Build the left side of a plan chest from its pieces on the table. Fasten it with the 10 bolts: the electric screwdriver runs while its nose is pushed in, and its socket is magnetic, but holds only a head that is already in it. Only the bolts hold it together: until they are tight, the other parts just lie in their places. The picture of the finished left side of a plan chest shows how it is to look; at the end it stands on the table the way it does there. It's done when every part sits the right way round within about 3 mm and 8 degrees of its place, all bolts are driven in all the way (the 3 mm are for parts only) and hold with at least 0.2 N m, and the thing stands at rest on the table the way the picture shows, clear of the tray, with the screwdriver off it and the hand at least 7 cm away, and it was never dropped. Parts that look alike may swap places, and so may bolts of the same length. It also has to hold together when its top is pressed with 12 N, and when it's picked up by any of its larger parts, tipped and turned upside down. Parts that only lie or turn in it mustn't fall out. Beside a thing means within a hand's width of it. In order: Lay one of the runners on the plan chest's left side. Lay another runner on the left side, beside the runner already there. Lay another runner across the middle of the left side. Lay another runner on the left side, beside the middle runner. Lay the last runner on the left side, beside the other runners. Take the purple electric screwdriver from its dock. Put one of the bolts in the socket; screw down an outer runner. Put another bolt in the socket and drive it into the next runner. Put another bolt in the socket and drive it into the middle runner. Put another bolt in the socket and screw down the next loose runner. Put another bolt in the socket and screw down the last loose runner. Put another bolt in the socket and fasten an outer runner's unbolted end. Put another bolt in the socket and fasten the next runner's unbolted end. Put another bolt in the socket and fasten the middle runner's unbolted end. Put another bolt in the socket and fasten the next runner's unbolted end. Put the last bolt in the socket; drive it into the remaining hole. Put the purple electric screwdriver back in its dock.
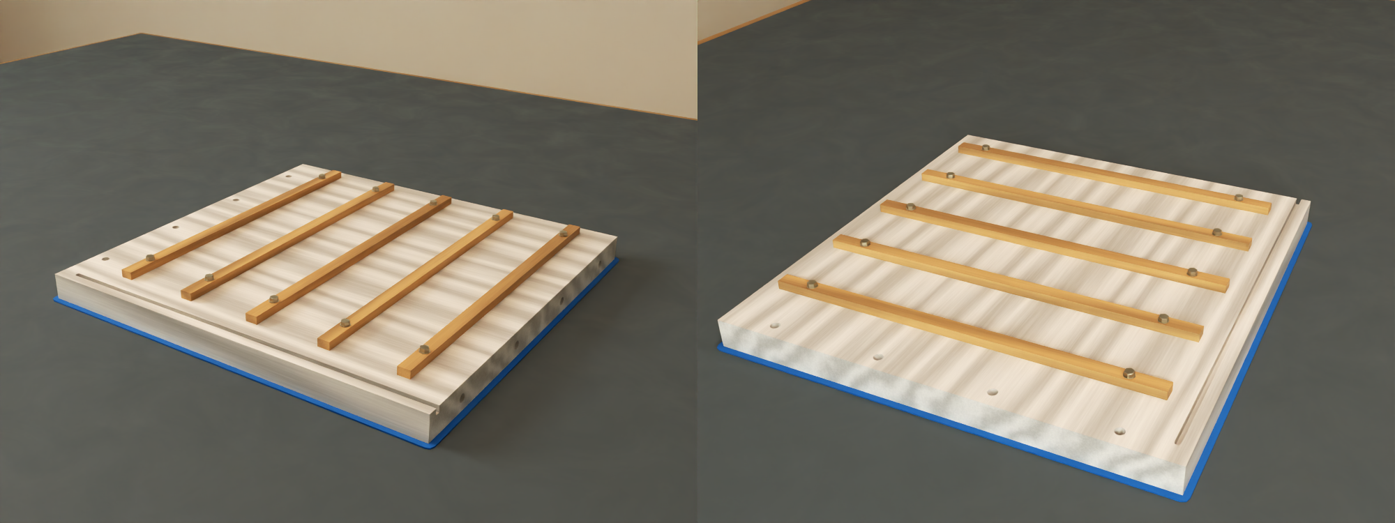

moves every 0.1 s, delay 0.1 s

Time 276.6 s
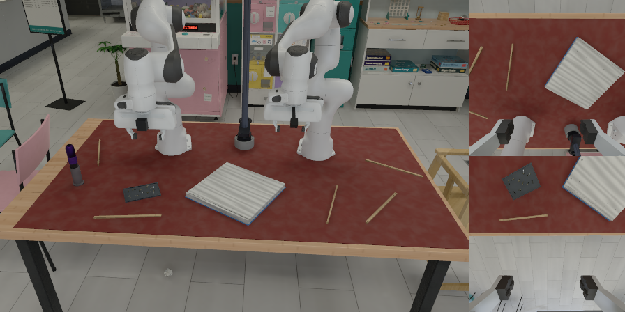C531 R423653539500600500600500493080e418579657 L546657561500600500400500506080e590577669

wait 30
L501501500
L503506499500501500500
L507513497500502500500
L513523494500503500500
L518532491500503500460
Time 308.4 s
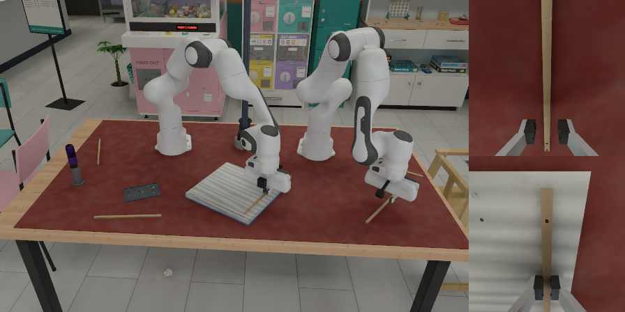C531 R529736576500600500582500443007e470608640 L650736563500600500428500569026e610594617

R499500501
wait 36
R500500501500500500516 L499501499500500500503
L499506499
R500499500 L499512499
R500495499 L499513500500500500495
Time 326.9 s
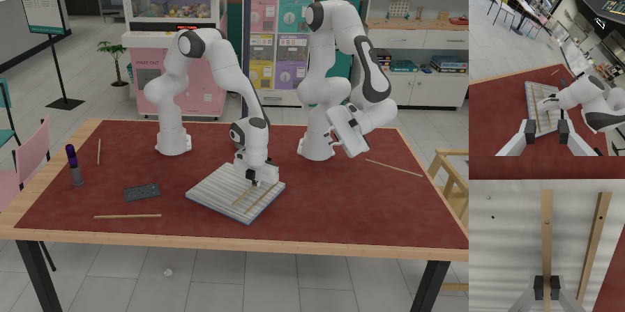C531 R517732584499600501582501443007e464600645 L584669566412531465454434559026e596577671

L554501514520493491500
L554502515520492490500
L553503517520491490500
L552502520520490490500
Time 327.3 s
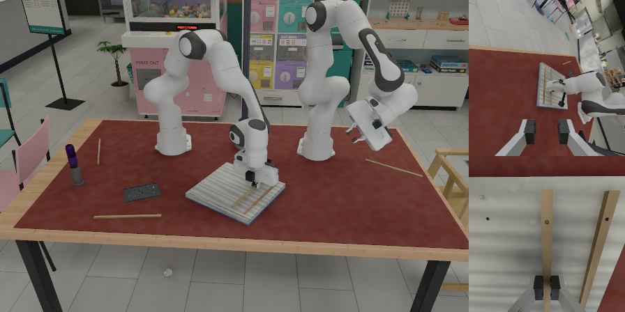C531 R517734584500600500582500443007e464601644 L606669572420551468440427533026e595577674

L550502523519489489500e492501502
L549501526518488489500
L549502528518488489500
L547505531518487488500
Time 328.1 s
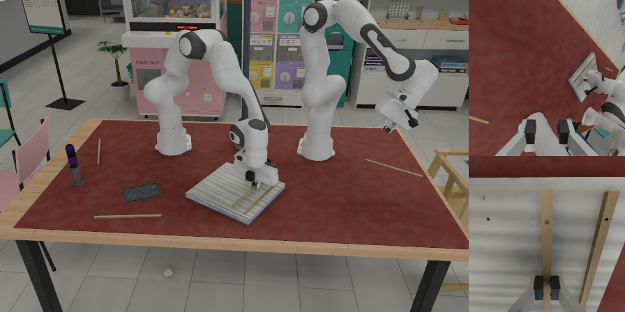C531 R517734584500600500582500443007e464600644 L647674596451585480421447470026e589578677

L532525536513485488500
L527531533511486488500
L521535531509487489500
L517541528508489490500
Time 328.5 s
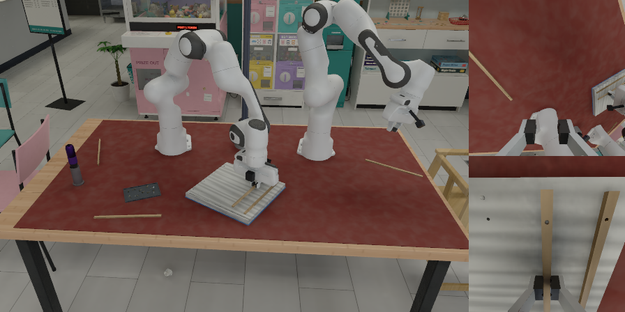C531 R517734584500600500582500443007e464600644 L660684612470595488423469444026e587578675

L516546526507489491500
L515548525506489491500
L514548525505490490500
L512547524504490490500
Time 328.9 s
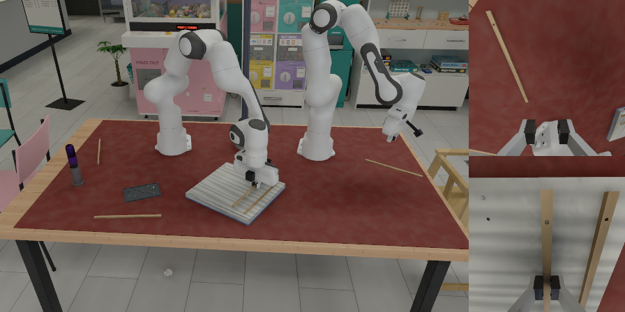C531 R517734584500600500582500443007e464600644 L667703623484598494431484429026e595577669

L511547524504490491500
L509545520504491492500
L507542515503493493500
L505535510
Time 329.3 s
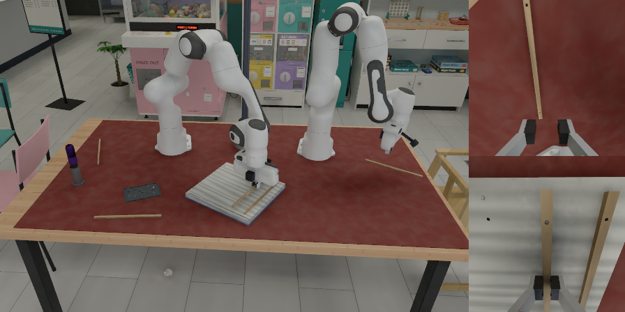C531 R517734584500600500582500443007e464600644 L672722633496600499441496419026e613579659

L504529506500498497500
L502521502500499498500
L500514501
L500506500
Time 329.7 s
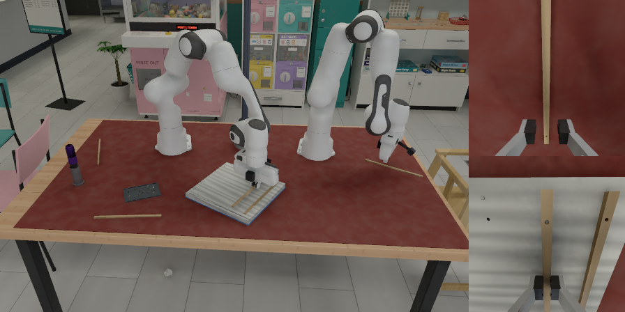C531 R517734584500600500582500443007e464600644 L673735636500600500444500417026e629585651

hold
hold
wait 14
R500501500
R500503500
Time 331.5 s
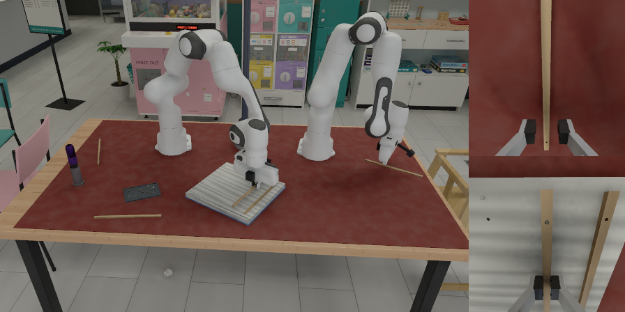C531 R517734584500600500582500443007e464600644 L673736636500600500444500417026e631586650

R501505500
R501505500
R500504500
hold
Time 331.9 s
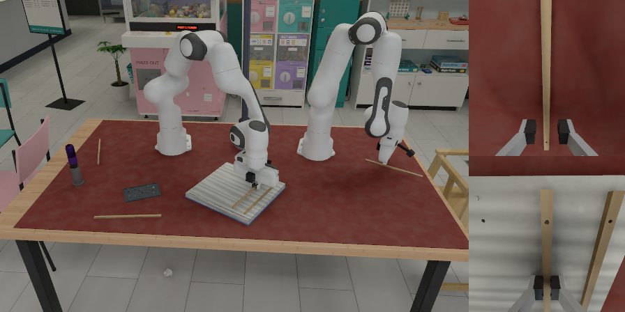C531 R518735584500600500582501443007e465602644 L673736636500600500444500417026e631586650

R499502500
R498502501
hold
R498502502
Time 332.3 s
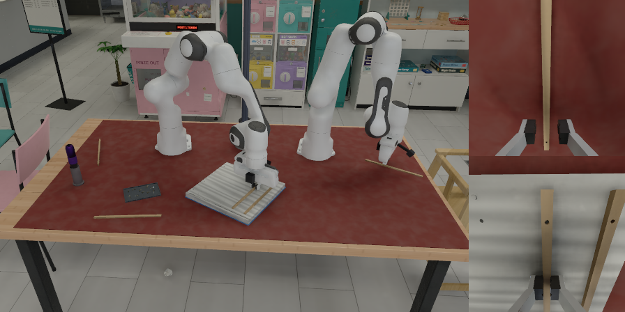C531 R517736584500600500582500443007e465602644 L673736636500600500444500417026e631586650

hold
hold
R499500501
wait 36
R499500501500500500516 L500503500500500500503
L501509501
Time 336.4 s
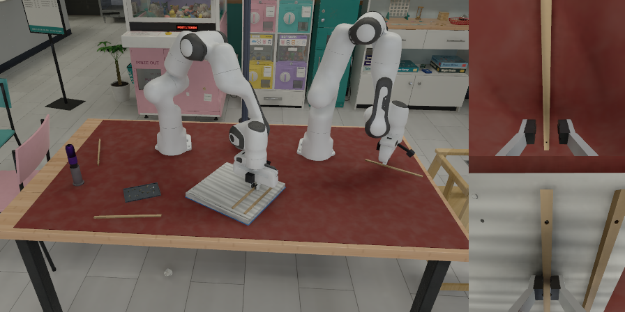C531 R517736584500600500582500443007e465602644 L673736636500600500444500417026e631586650

R499499500 L501513501
R500495499 L500511500500500500495
R500489500 L500507499
R500482501 L500505500
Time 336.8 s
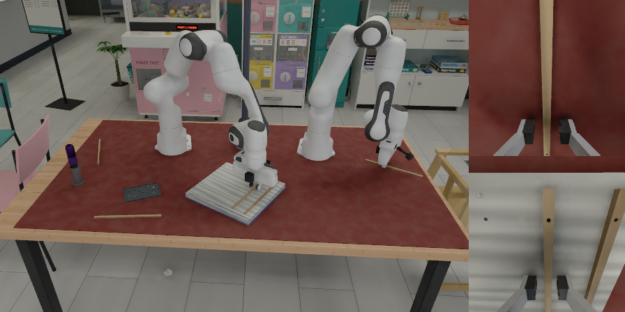C531 R517735584500600500582500443023e465601644 L673741636500600500444500417024e636589648

R500477501
R500476500
R500478500 L500500500
R500483500
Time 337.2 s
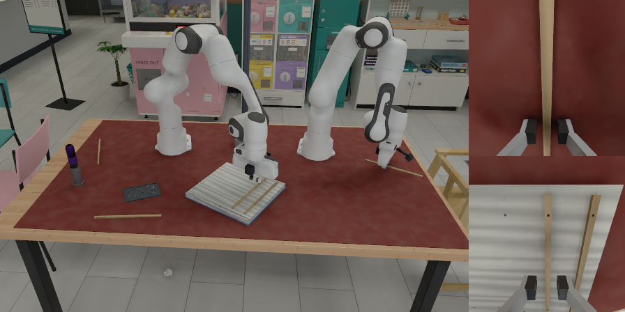C531 R517725584500600500582500443023e461596647 L673742636500600500444500417024e638590648

R500490500
R500496501
hold
hold
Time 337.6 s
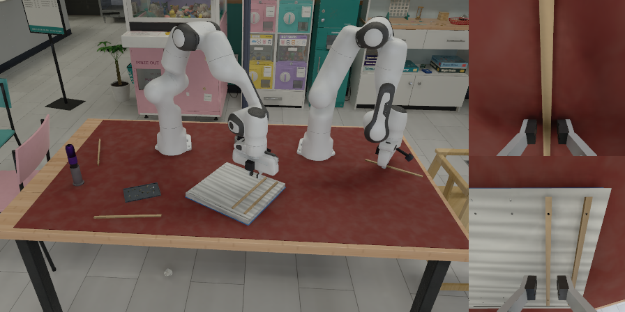C531 R517722585500600500582500443023e458594649 L673742636500600500444500417024e638590648

R500500499
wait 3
L500499500500500500476
hold
hold
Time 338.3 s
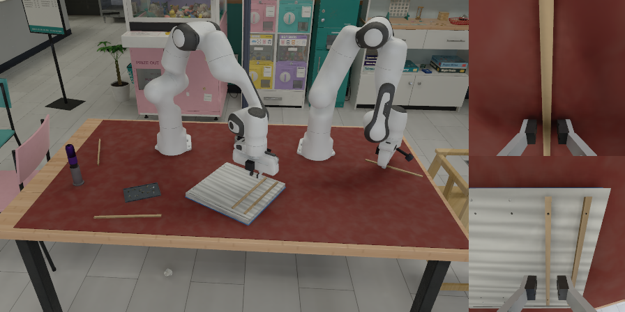C531 R517722585500600500582500443023e458594649 L673742636500600500444500417024e638590648

hold
hold
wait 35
L500497500
L500491500
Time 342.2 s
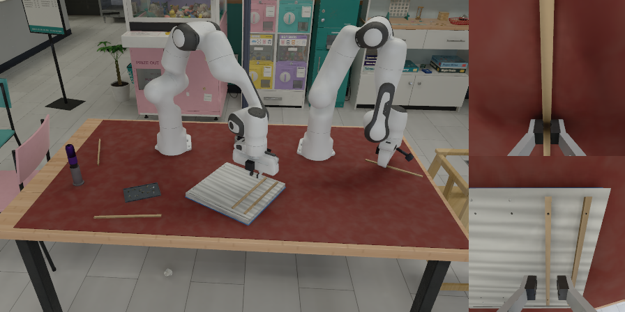C531 R517722585500600500582500443023e458594649 L673742636500600500444500417008e638590648

L499482499
L498473497501501501500e466481512
L496468491501505502500
L491467484502510505500
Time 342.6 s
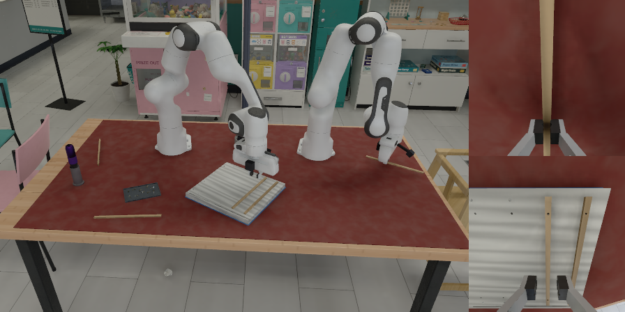C531 R517722585500600500582500443023e458594649 L673735636500600500444500417008e629585651

L486470473503515507500
L480478463505520509500
L475485456505523512500
L471490453504525514500
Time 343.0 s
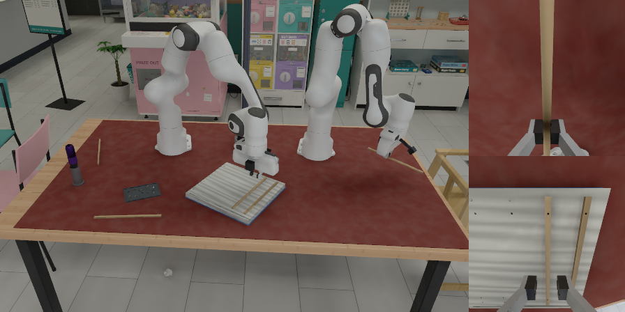C531 R517722584500600500582500443023e458594649 L667723625492600505428498431008e613579656

L468491453502525514500
L465492457501525515500
L464491460501524515500
L461492461500523516500
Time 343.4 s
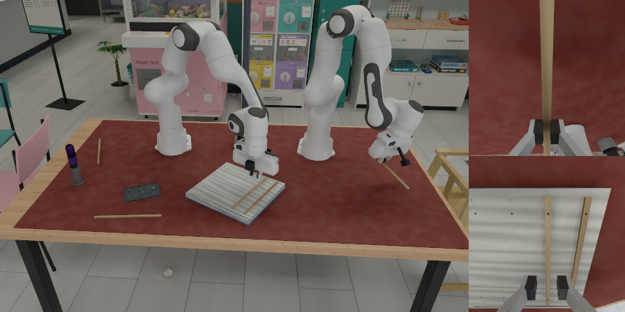C531 R517722585500600500582500443023e458594649 L654719606477596515409484461008e611579651

L458491462499523517500
L455491465498522517500
L453491468497521517500
L451492471496520518500
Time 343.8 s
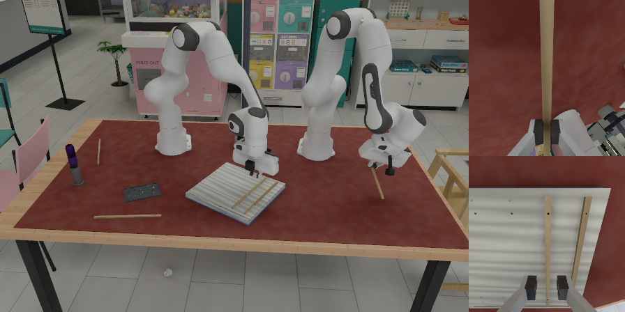C531 R517722585500600500582500443023e458594649 L637715590463589525407463493008e611581645

R500498498500499499500 L449492474496520518500
R500494493500497497500 L447492477495519518500
R499487486499494493500 L446492480494518519500
R498480478499490489500 L446492482494517519500
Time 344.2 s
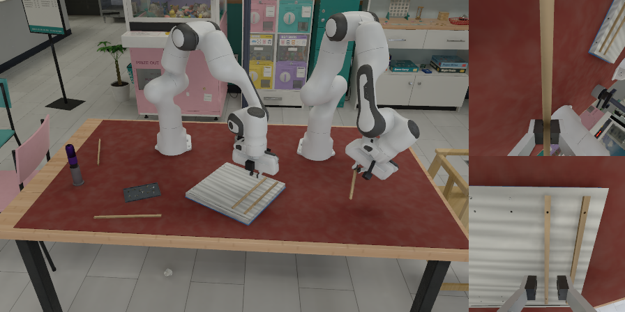C531 R517721583502600500583498445023e457593649 L616711579450580534422442522008e610582639

R497473470498486485505 L445492485493516519500
R496466462496483481500 L444493490493516520500
R495463459494482480500 L444493493492515520500
R494463459492482479497 L443493496492514520500
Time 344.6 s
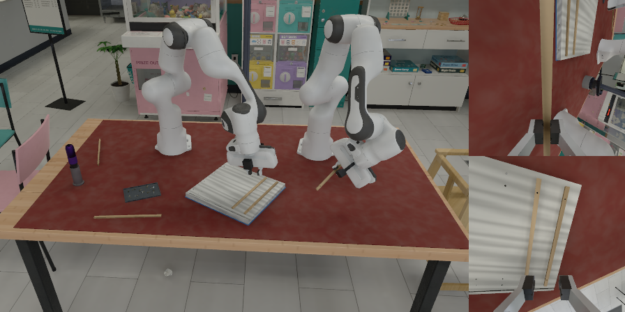C531 R516710571523597499590478463028e448590645 L593707573440569541448428546008e609584633

R495463460491482479500 L443492498491513521500
R494463458490483480507e485499491 L443493501491512521500
R496466460490485481500 L445493504491511520500
R499473465490487483500 L448492506492510519500
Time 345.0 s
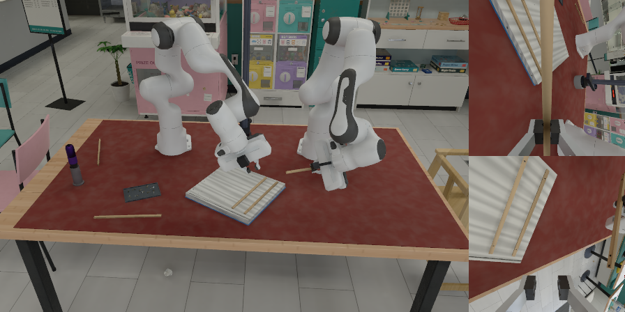C531 R513694554552586496585448492025e440589641 L569704573431555546482425563008e607586629

R502482472491490486500 L456492505493508517500
R505491481494493490500 L467494504494505513500
R506499488497496494500 L480497502496503508500
R507504495 L490499501498501504500
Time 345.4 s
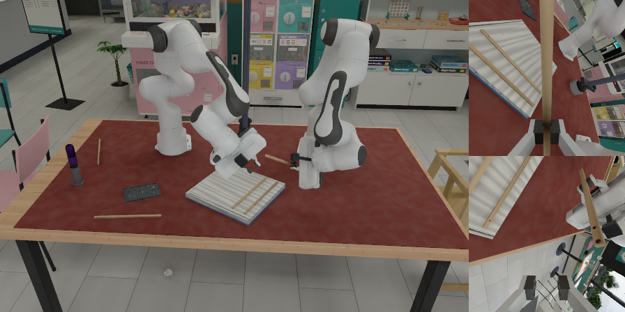C531 R514685541569572495572432513025e437591636 L550701575426544550507431572008e605587626

R505504499
hold
hold
hold
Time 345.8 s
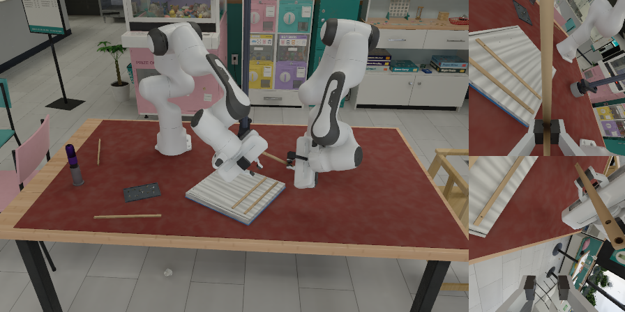C531 R516686540570571496571431514025e438593634 L548701575425542550510432573008e605588625

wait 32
R496497500 L496502501500499497500
R491493501 L491505503500498493500
R481491501502503501500 L483509507499496486500
R472494501505506503500 L477513510497494480500
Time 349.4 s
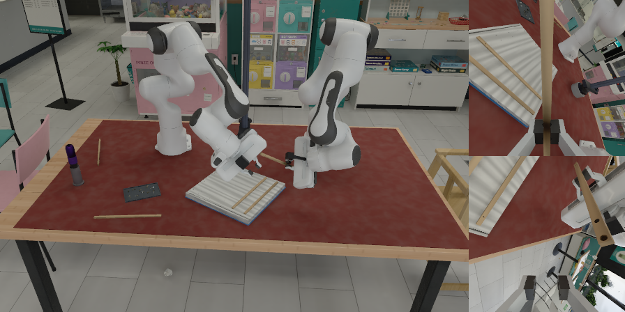C531 R514685540570571495571431514025e437592635 L546702576426546549506432573008e604587626

R460500501509510506500 L469517513496492474500
R454507503513513508500 L465519515495490471500
R450516503515516509500 L463521516493488470500
R450523502515518510500 L464522515492487470500
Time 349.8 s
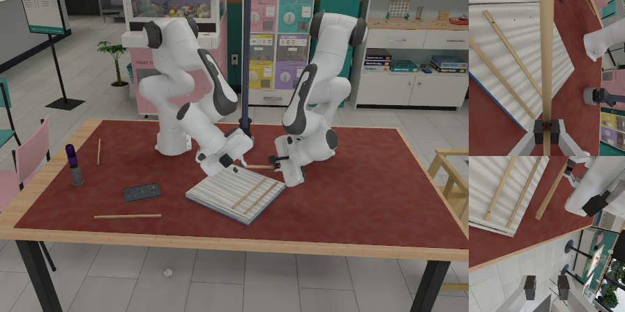C531 R498685541564577495576436495025e433588639 L534709581441571539474437574008e593583634

R453525502514518510500 L467520513492487473500
R457522502512517510500 L471517511491488477500
R460520502510516509500 L473516510491489480500e477505498
R462519502509516509500 L473515511491489482500
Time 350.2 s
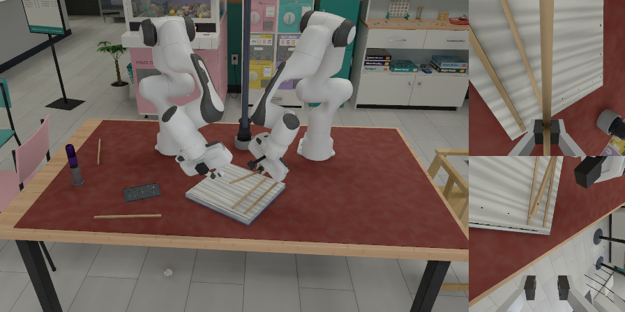C531 R478694542552585496579451462025e430587640 L521717586469592522439463570008e584584635

R462519502509516509500 L473514512490489483500e469507503
R460519502509518509500 L476517511490490485500
R454522502509521510500 L479521509491492487500
R451525502509522511500 L486523506494494491500
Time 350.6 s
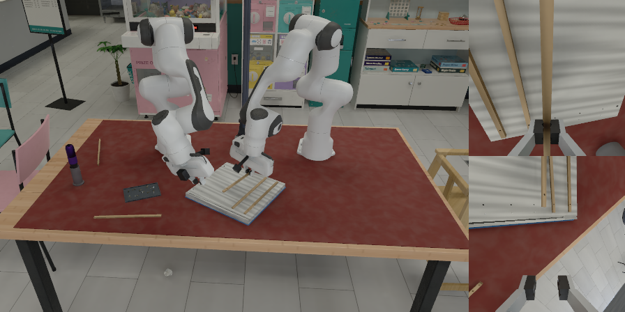C531 R461702543540592497571467437025e429587639 L510724591492599507422489562008e572587635

R450526502509523512500 L492521504496496495500
R451526502508524512500 L498517501
R451525502506524512500 L499512500
R450525502505524512500 L500507499
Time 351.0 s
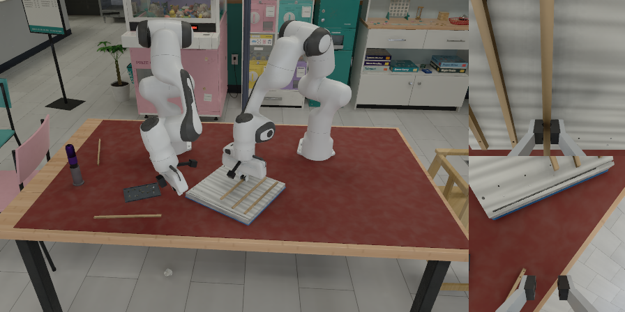C531 R440713544523597499548488413025e428590635 L506732593501600500418500557008e563592633

R450525501504524512500e508511486
R455525502502521511500
R465525502501517509500
R475525501501512507500
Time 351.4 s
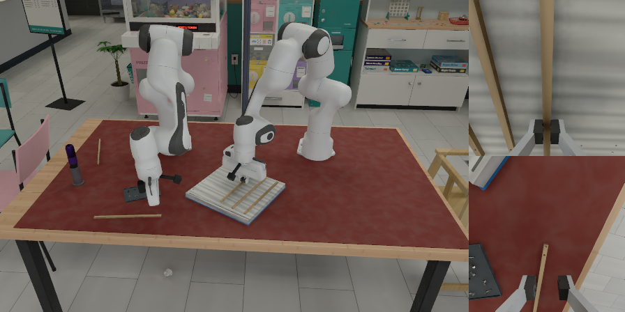C531 R419723544507600500516499401025e430594629 L506734592500600500418500557008e562593632

R486525500500507504500
R494521499500503502500
R498515499
R500509499
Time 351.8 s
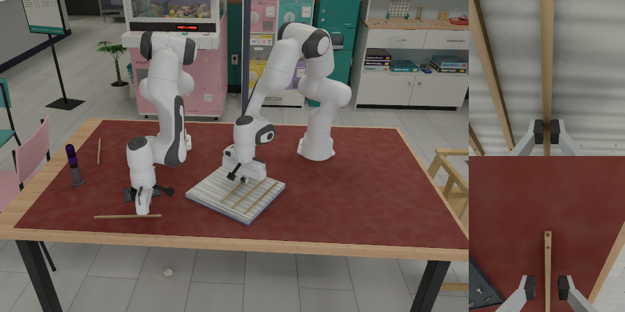C531 R412733545501600501503501400025e432600622 L506734592500600500418500557008e562593632

hold
hold
hold
hold
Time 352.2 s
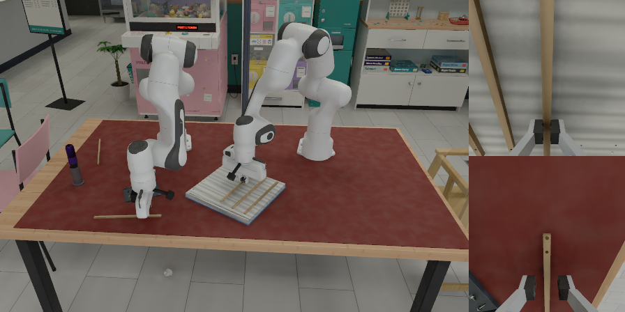C531 R412736544500600500503500400025e432602621 L506734592500600500418500557008e562593632

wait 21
L500501500
L500504499
L500506498
L500506498
L500504500
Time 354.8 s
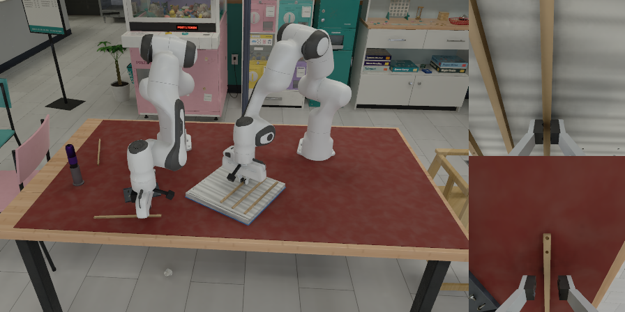C531 R412736544500600500503500400025e432602621 L506736592500600500418500557008e561594631

L500502501
L499502501
L499503501
L499503501
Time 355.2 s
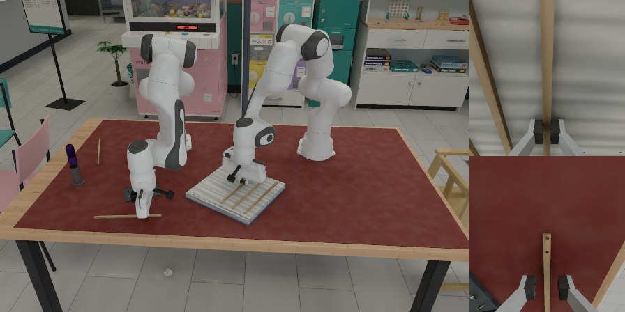C531 R412736544500600500503500400025e432602621 L505736592500600500418500557008e561594630

L499502500
hold
L499501500
hold
L500501500
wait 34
R500501500500500500503 L500501500500500500516
R500506500
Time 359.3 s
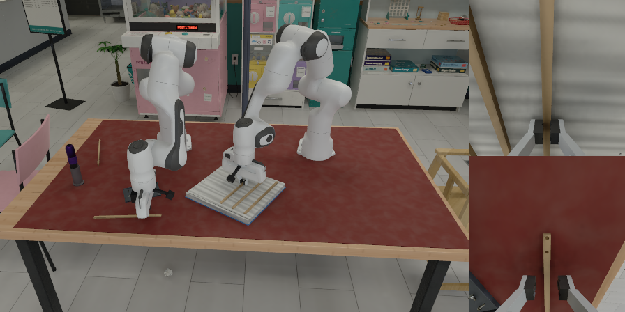C531 R412736544500600500503500400025e432602621 L505737592500600500418500557008e560595630

R500512500 L500500500
R500513500500500500495 L500497500
R500509499 L500492500
R499505499 L500485500
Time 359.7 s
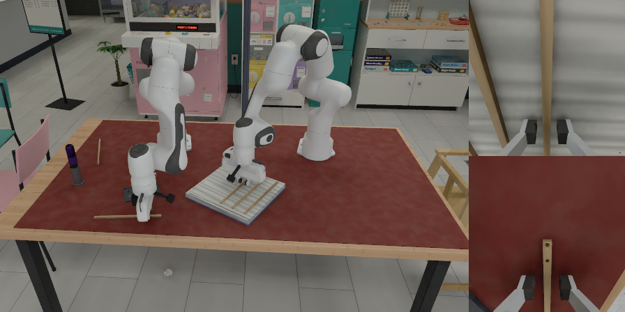C531 R412740544500600501503501400028e433604619 L505736592500600500418500557024e560594630

R500504500 L500477499
L500473499
L499474499
L499480500
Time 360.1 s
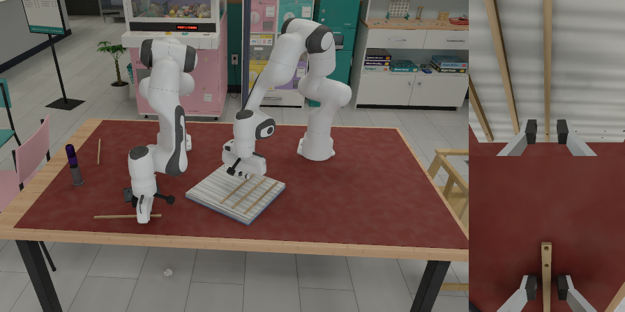C531 R412741544500600500503500400023e432605617 L505726592500600500418500557024e566590635

L500487500
L500494500
L500498500
hold
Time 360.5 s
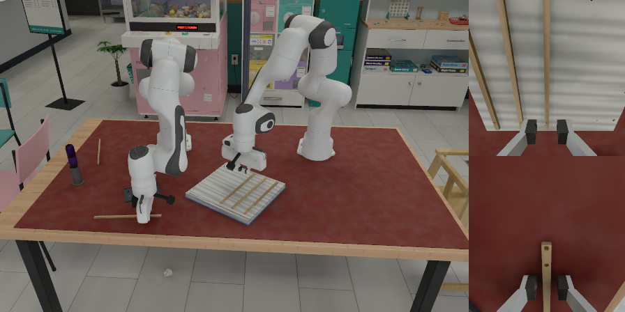C531 R412741544500600500503500400023e432605617 L505721592500600500418500557024e569587638

hold
hold
hold
R500500500500500500476
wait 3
